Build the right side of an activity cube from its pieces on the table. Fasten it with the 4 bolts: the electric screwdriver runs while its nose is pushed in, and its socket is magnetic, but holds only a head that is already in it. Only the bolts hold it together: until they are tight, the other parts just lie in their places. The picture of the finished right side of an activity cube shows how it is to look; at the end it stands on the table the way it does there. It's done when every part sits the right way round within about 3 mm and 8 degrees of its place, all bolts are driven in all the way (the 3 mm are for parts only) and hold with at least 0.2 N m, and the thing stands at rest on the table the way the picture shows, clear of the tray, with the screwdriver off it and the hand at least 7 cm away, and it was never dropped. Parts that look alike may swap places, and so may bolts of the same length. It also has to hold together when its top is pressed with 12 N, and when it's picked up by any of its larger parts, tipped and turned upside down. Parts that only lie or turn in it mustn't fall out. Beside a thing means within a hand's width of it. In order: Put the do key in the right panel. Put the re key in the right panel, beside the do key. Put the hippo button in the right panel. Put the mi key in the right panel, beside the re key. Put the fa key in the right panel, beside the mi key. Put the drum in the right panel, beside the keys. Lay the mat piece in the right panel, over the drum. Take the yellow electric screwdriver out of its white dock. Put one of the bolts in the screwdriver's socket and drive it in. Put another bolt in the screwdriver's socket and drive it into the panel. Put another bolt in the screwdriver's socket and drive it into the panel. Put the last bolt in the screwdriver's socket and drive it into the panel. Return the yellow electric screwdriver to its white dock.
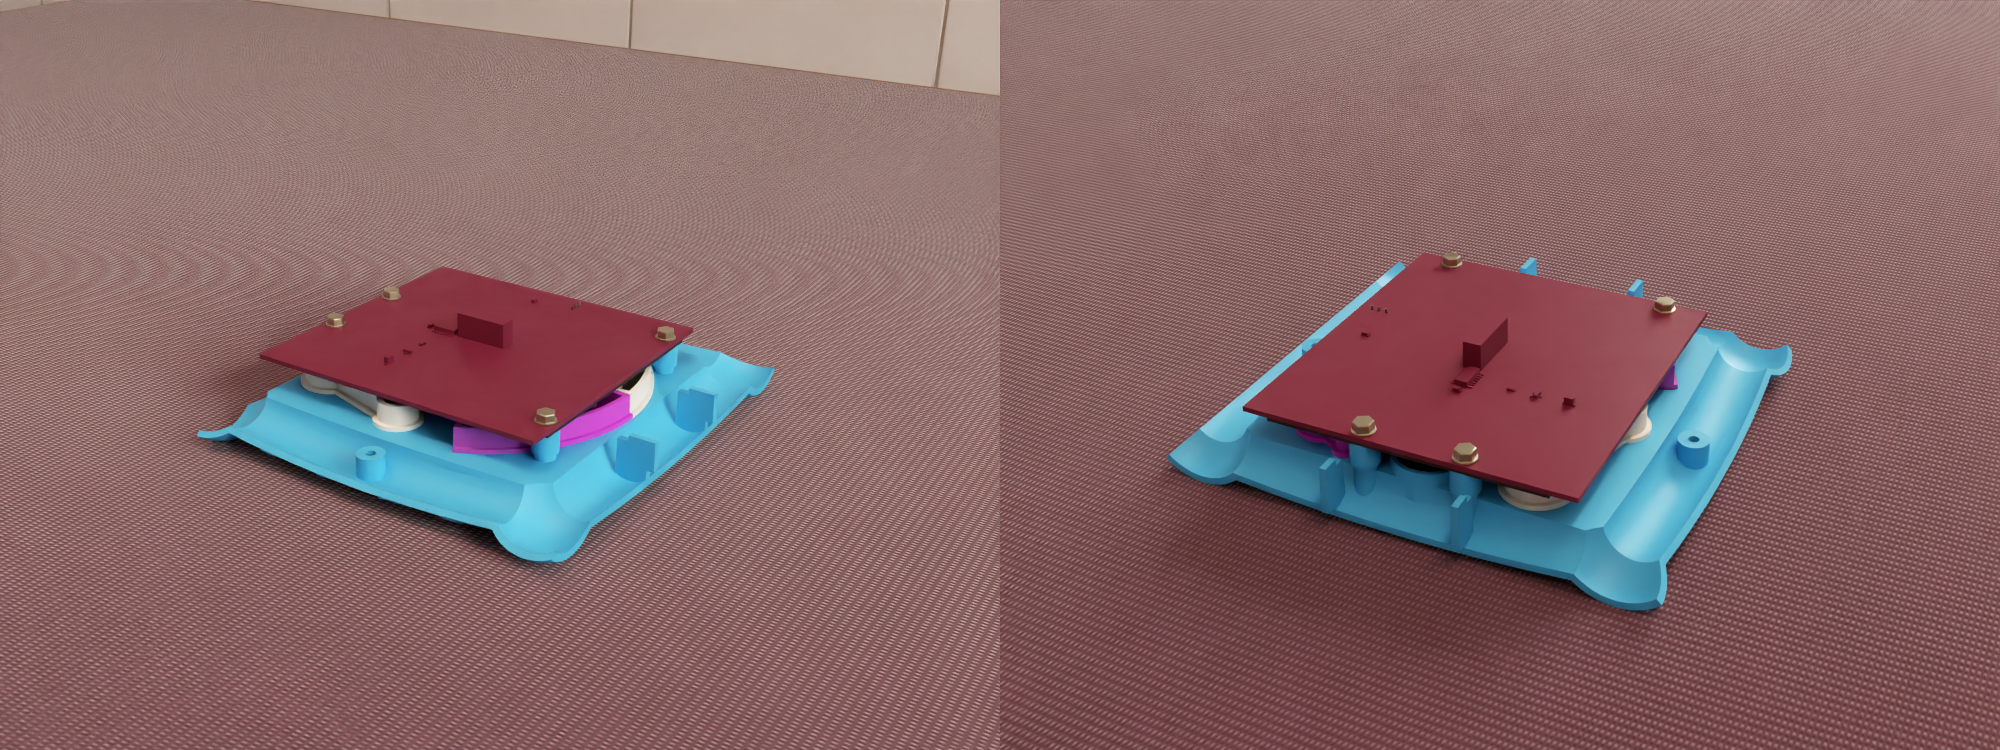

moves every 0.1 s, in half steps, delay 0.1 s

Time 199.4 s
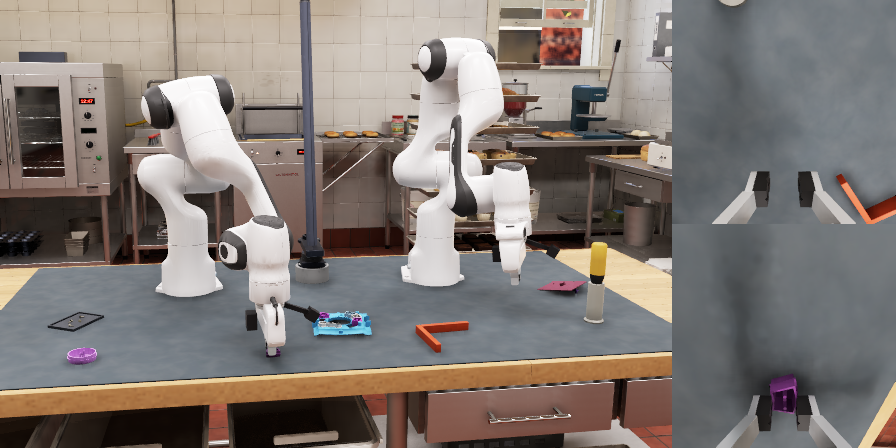C512 R461657629500600500523500403019e408525691 L610635692509599493471496404023e578498760

L566502557496462499500
L560502558496462499500
L558504559494462501500
L559504560494462501500
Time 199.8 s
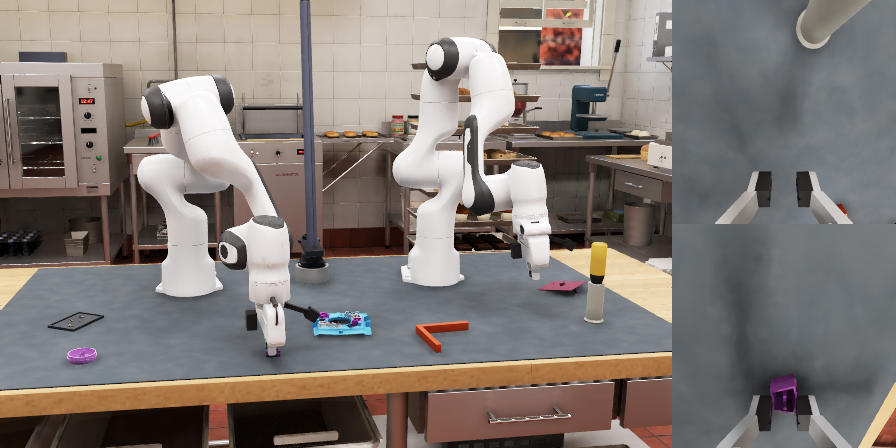C512 R461657629500600500523500403019e408525691 L624636704511599493499493400020e582497765

L558504565496462501500
L556502565496460501500
L552504568494462501500
L548508569494462501500
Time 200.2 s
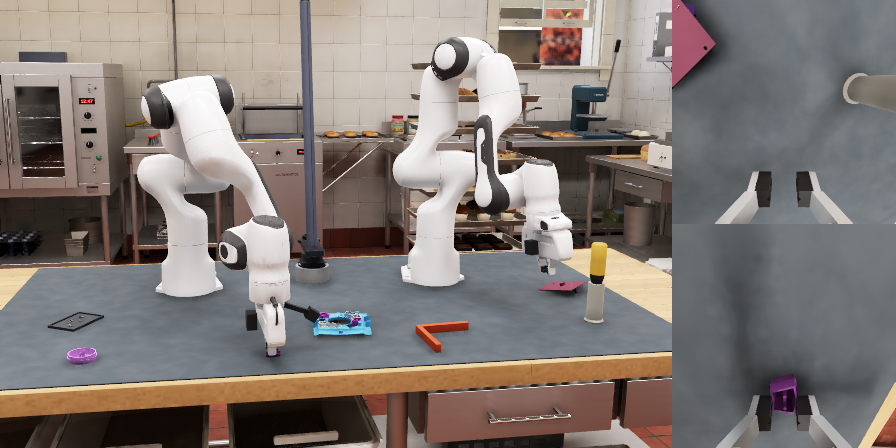C512 R461657629500600500523500403019e408525691 L637636717512599492528489405020e585497769

L544510568496462501500
L539510563496466501500
L536510558496470499500
L532512560496470499500
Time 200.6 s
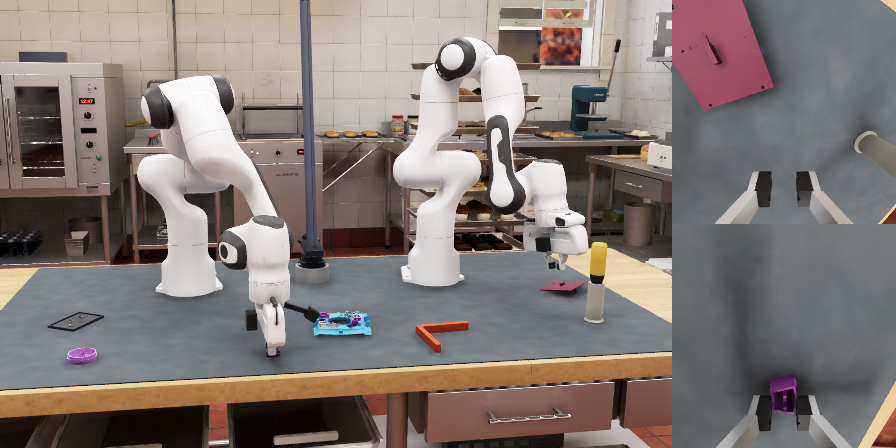C512 R461657629500600500523500403019e408525691 L646637732512599490553485416020e586497770

L532514567496470501500
L529516573498470500500
L526522578498476502500
L524526577498484502500
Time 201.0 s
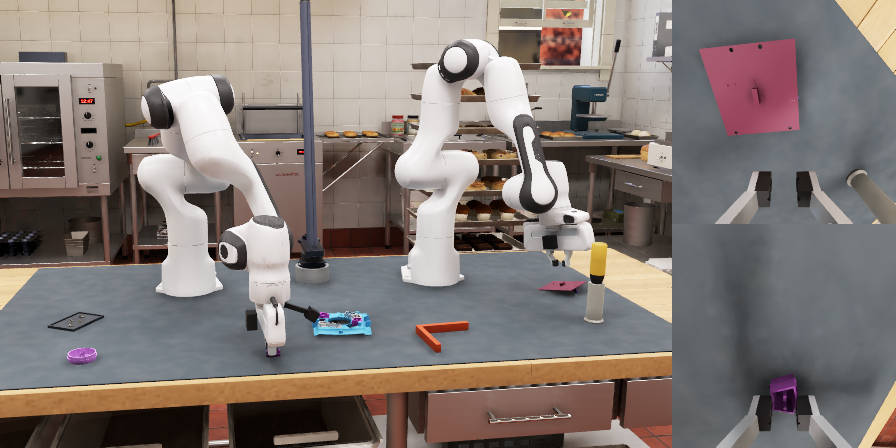C512 R461657629500600500523500403019e408525691 L653639746515598490570482431020e588499765

L517528558500492500500e533520464
L512526534
L507518515
hold
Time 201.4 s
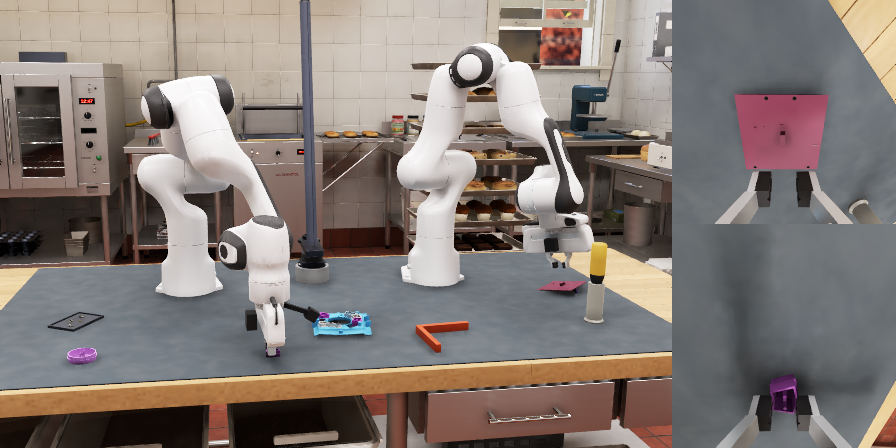C512 R461657629500600500523500403019e408525691 L657645759515598490575482437020e595502759

hold
hold
hold
hold
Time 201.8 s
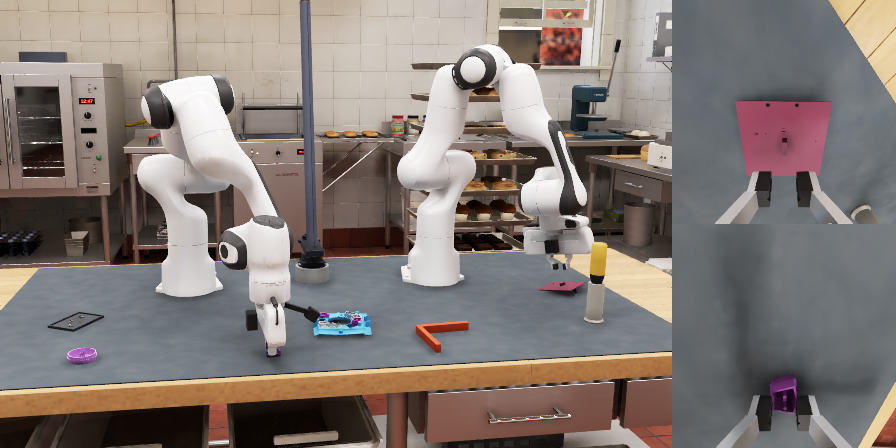C512 R461657629500600500523500403019e408525691 L658646760515598490575482437020e596503758

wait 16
R500492500
R500472502
R510450510500496500500
R529434526500490500500
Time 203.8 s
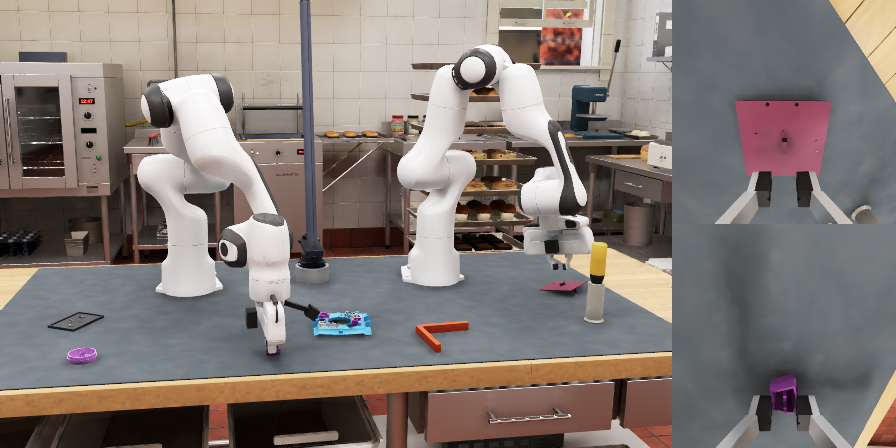C512 R461655629500600500523500403019e407523692 L658646759515598490575482437020e596503758

R547434543500484500500
R560444556500480500500
R568458567502480500500
R574470571500478500500
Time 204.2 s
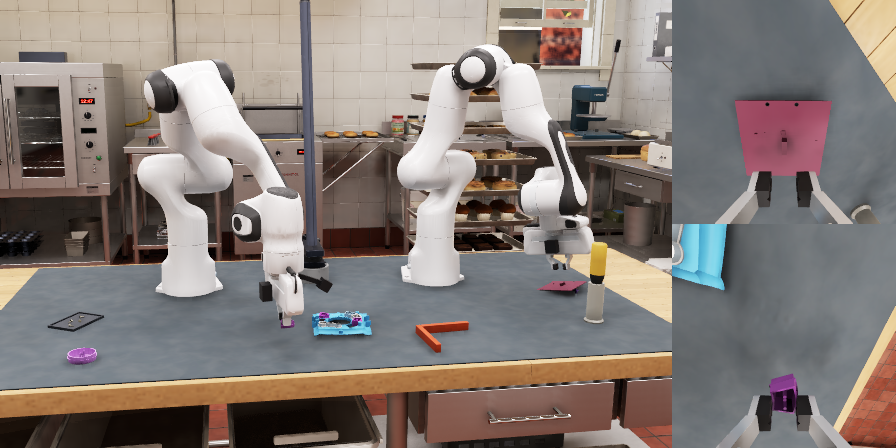C512 R470642637501600499533499406019e408515701 L658646759515598490575482437020e596503758

R578480573500478500500
R580490574500478500500
R580498574500478500500
R578510573500478500500
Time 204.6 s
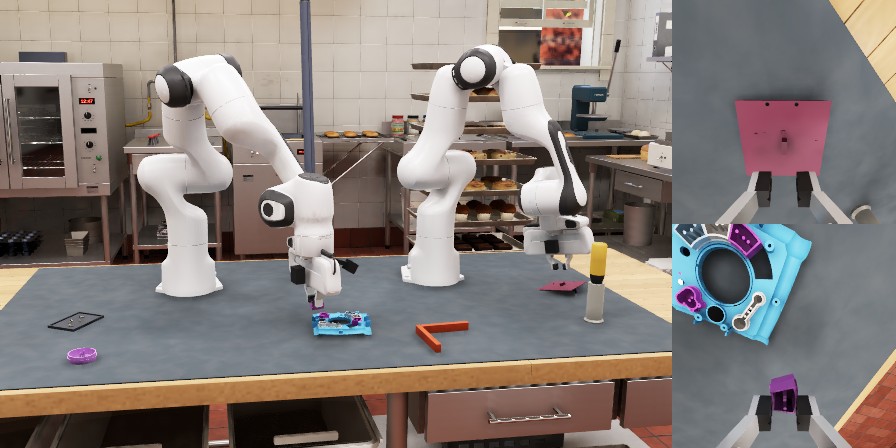C512 R486637652501600499548499412019e413512706 L658646759515598490575482437020e596503758

R573528568500480498500
R560548556500482498500
R541558538500486498500
R520554518
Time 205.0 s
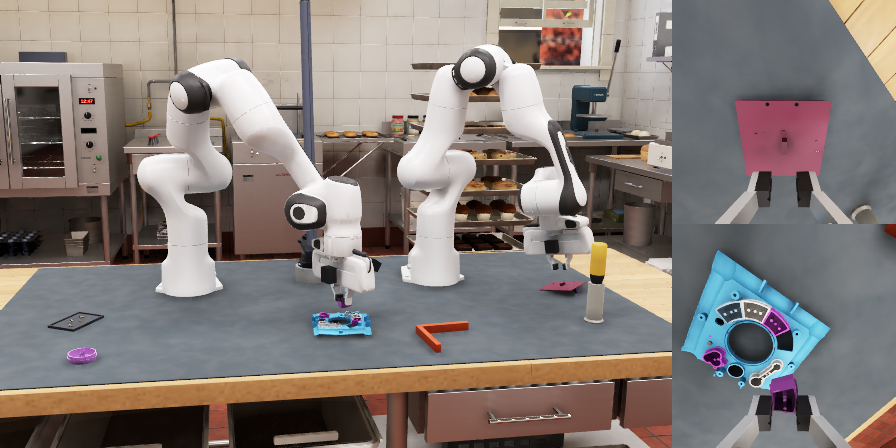C512 R502643666501600499561499421019e421517705 L658646759515598490575482437020e596503758

R507536503500498498500
R500516498
R500504500
hold
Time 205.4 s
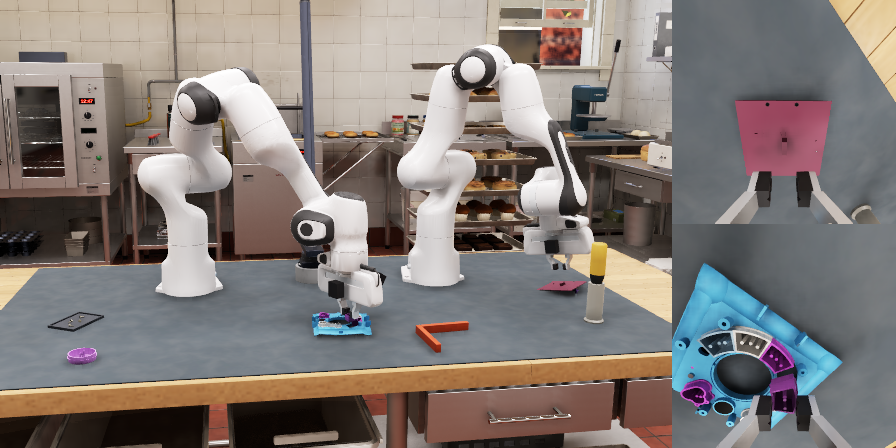C512 R505651669502600499564498423019e425522701 L658646759515598490575482437020e596503758

hold
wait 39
R500500500500498502500
R502504498
R502506498500496500500
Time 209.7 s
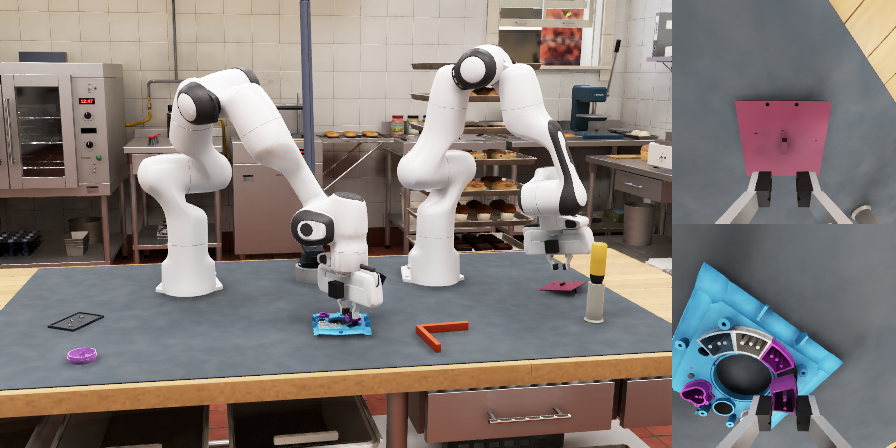C512 R505651669501600499564498423019e425522701 L658646759515598490575482437020e596503758

R502508498500496500500
R502508500500496500500
R500510502500496500500
R500508502500496500500
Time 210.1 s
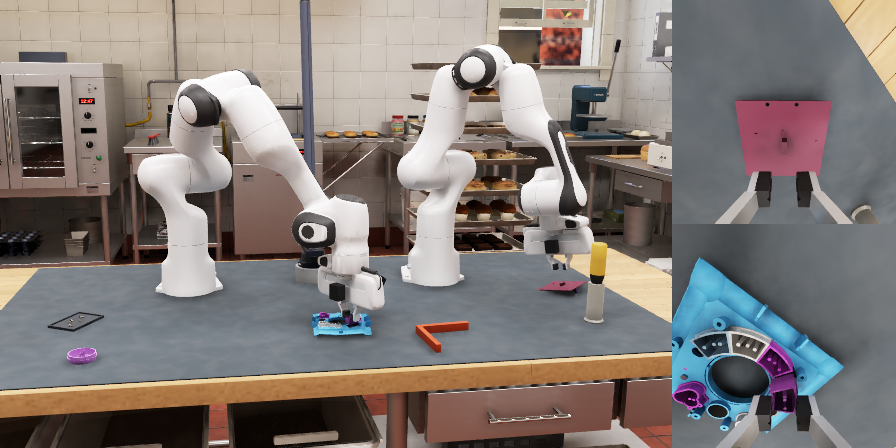C512 R505652668501600500566499425019e425523700 L658646759515598490575482437020e596503758

R500506500500496500500
R502502500
R502500498
R504500499
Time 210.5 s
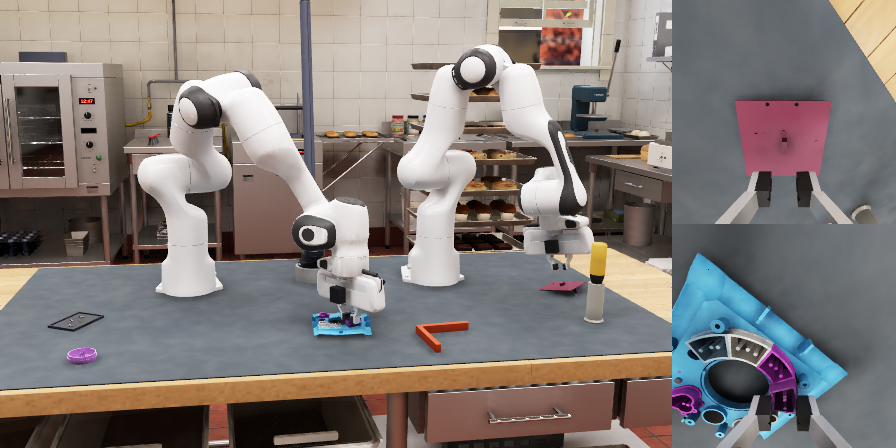C512 R505654668501600499568499427019e426524700 L658646759515598490575482437020e596503758

R502500500
R502500500
hold
R500502498
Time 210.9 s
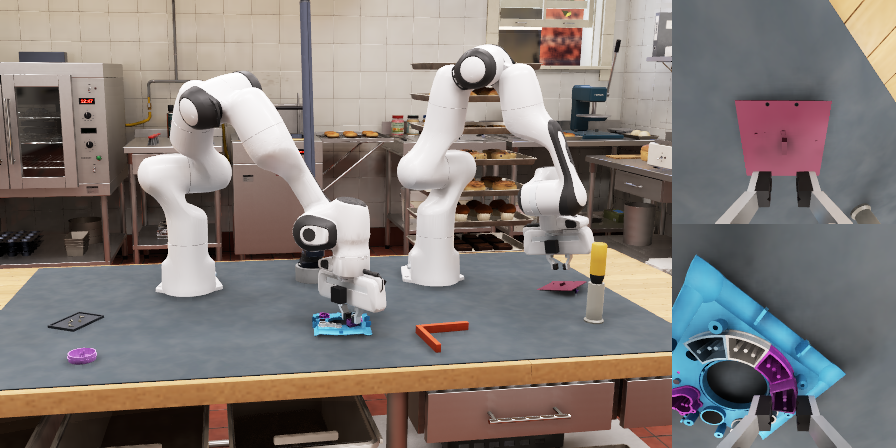C512 R506654668501600499568499427019e426524700 L658646759515598490575482437020e596503758

R500504500
R500506500
R500506502
R500508500500502500500
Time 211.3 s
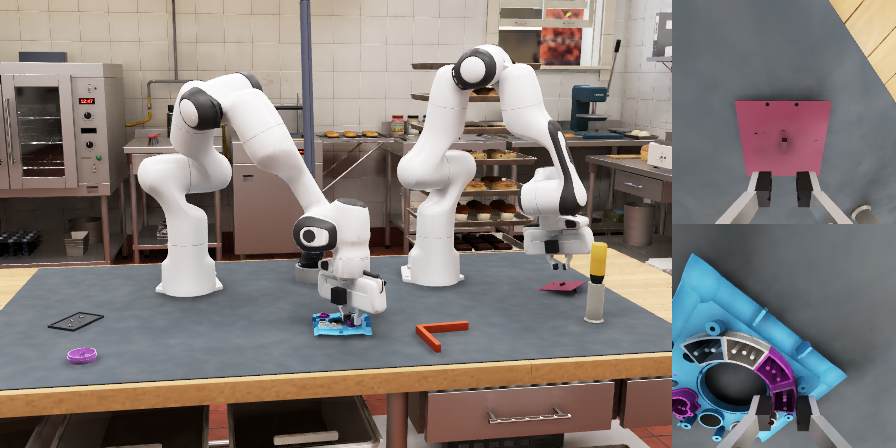C512 R506655668501600499568499427019e426524700 L658646759515598490575482437020e596503758

R500508500
R498506500
R500500500
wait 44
R500500500500500500514
R498500500500500500506
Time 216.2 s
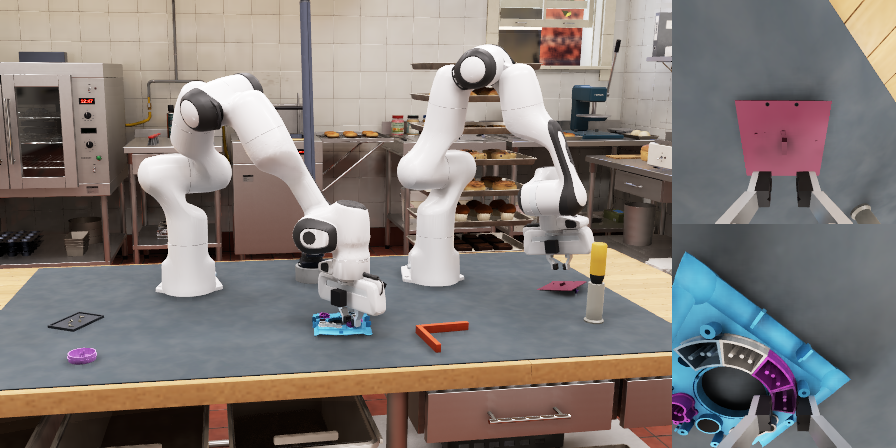C512 R506655668501600499567499426019e427525699 L658646759515598490575482437020e596503758

hold
hold
hold
hold
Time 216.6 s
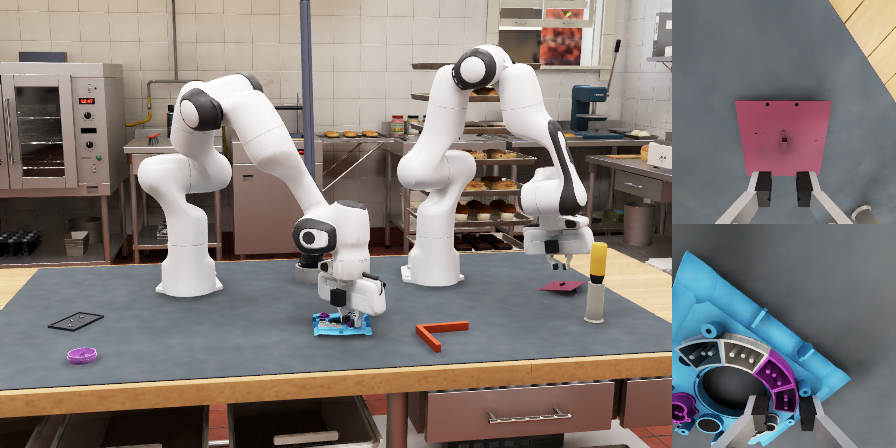C512 R505655668501600499567499426025e427525699 L658646759515598490575482437020e596503758

R500498500
hold
hold
R500498500
R500494500
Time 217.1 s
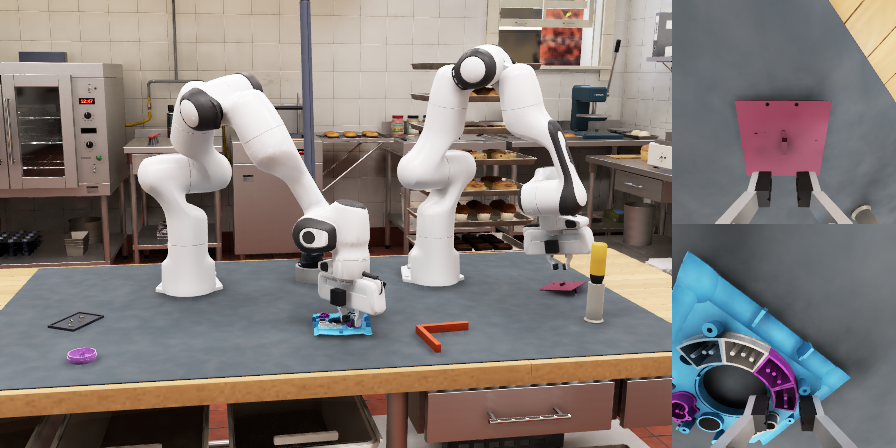C512 R505655668501600499567499426025e427525699 L658646759515598490575482437020e596503758

R498480500
R496464499
R475452491
R447448481500496500496
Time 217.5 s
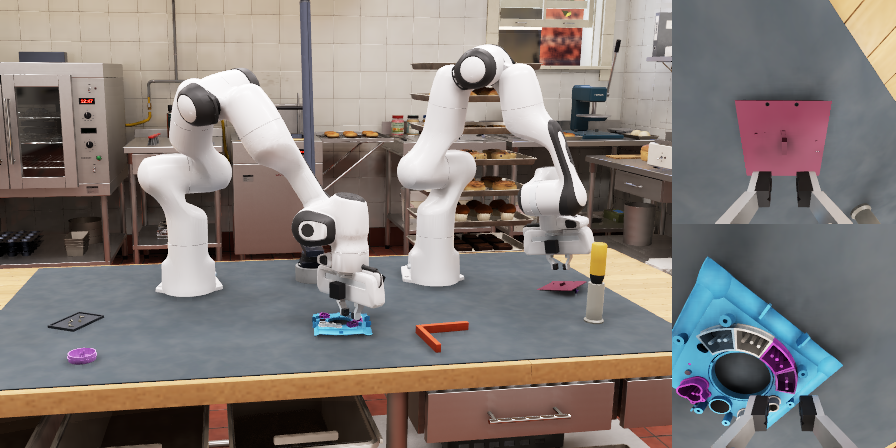C512 R505650668501600499567499426025e425522701 L658646759515598490575482437020e596503758

R424456474500490500500
R414468472500486502500
R407478470502484502500
R402482467502484502497
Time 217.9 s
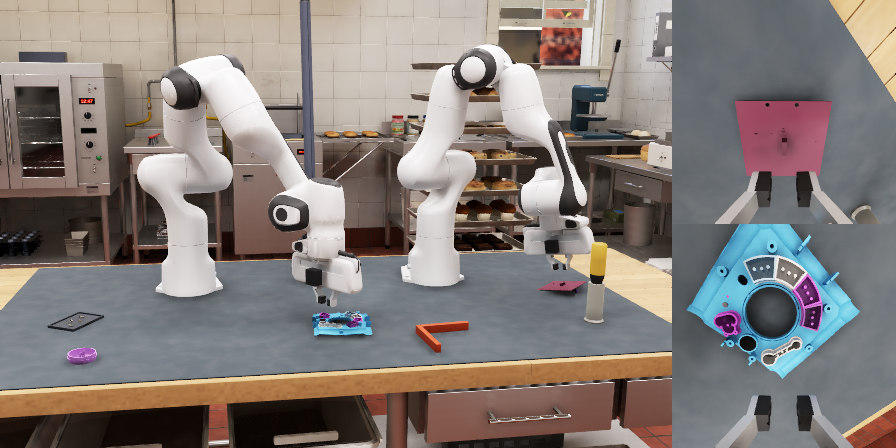C512 R488641663501600499573498432021e414513706 L658646759515598490575482437020e596503758

R400488467500484502500
R401492469500484502500
R399494470500486502500
R398494468502486502500
